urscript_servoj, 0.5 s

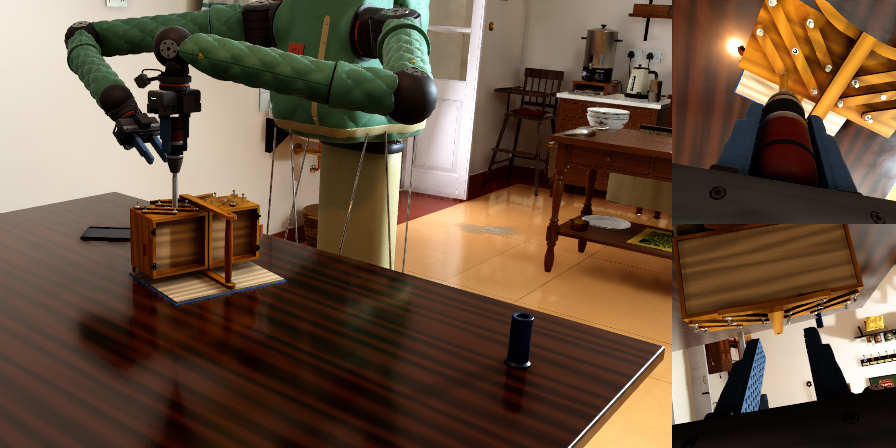R joints 79 53 -99 117 -71 27 140, 673 -46 237, 8 83 -56, -99 10 0, 33. L joints 76 40 -73 101 80 -99 149, 796 154 308, 0 -1 -100, -100 0 0, 35. Torso joints 757. Camera 1955 1449 631, -78 -57 -27, -60 80 5
servoj([1.3822, 0.9180, -1.7226, 2.0504, -1.2445, 0.4661, 2.4369]) # right
rq_move(178) # right
servoj([1.3188, 0.6919, -1.2733, 1.7642, 1.4018, -1.7272, 2.6002]) # left
rq_move(173) # left
set_torso([0.757])

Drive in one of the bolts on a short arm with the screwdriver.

servoj([1.3816, 0.9177, -1.7222, 2.0495, -1.2437, 0.4665, 2.4360]) # right
servoj([1.3148, 0.6910, -1.2745, 1.7611, 1.3980, -1.7240, 2.5978]) # left
rq_move(196) # left
